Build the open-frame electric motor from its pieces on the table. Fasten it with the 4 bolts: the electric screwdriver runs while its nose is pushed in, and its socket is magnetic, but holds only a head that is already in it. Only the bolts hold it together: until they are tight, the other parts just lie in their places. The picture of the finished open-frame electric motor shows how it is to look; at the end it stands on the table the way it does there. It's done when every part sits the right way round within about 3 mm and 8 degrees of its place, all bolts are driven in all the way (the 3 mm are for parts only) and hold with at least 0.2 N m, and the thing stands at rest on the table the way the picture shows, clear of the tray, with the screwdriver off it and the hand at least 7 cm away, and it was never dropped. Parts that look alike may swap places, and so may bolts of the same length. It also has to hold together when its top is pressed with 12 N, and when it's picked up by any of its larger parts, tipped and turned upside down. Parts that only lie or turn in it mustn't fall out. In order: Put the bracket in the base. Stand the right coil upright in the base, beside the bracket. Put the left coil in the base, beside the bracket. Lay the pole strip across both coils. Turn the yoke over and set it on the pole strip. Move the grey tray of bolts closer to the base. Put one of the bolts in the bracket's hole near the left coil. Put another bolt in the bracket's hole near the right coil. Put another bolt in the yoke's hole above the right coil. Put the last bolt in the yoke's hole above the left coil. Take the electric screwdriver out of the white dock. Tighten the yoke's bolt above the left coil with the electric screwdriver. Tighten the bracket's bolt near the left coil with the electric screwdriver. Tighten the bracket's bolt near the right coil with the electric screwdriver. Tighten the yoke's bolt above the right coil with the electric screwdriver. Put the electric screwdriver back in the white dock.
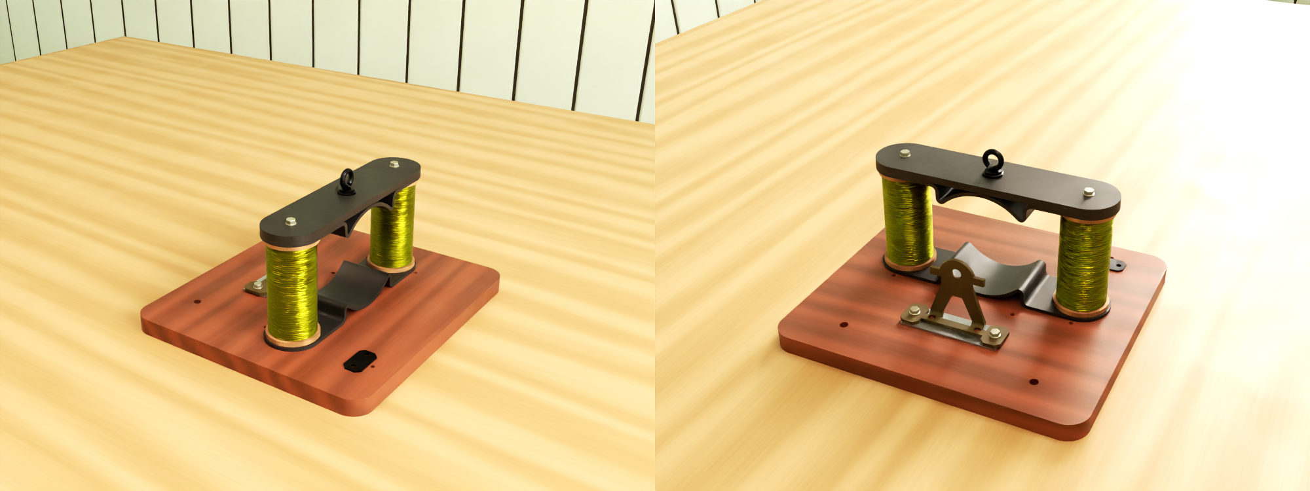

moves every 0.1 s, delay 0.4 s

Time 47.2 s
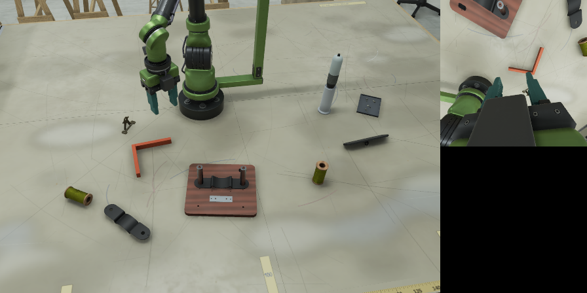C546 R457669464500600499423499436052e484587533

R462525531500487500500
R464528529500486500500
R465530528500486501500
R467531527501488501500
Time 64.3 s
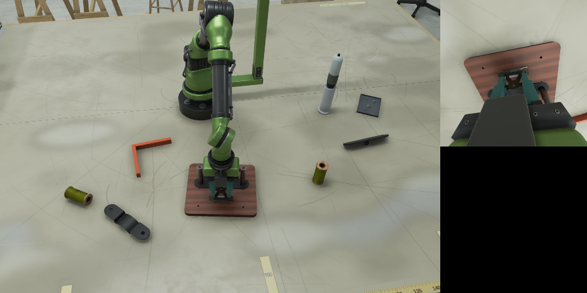C546 R502711415500600501400500504035e500606477

hold
hold
hold
hold
hold
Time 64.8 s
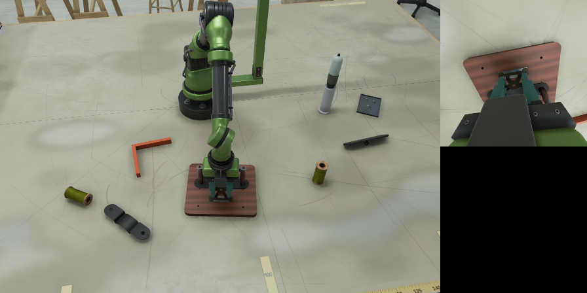C546 R501711415500600501400500504035e500606476

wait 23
R500500500500501500514
R500501500500501500513
hold
hold
hold
hold
hold
hold
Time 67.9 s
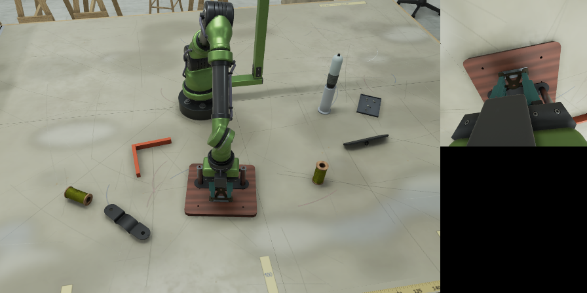C546 R502711415500600501400500505044e500606476

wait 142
R500497500
R500492500
R501485500
R501477500
R495472500500497501500
R485470501501494503500
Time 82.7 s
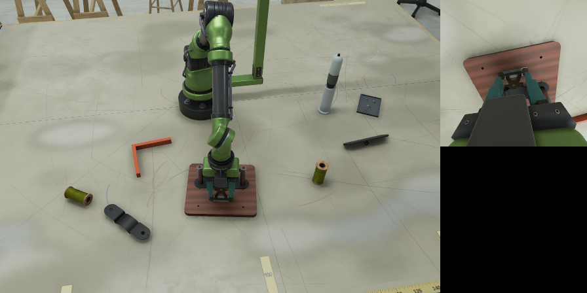C546 R501710415500600501400500505048e500606477

R471474501503490506500
R459480500505485509500
R450487500507483510500
R446493500508482510500
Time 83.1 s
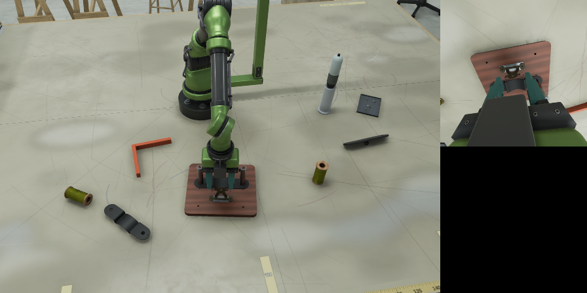C546 R499698416498600501400498501048e498601482

R444498501509481510504
R444500501509481509500
R445502500509482509508
R444504501510483509500
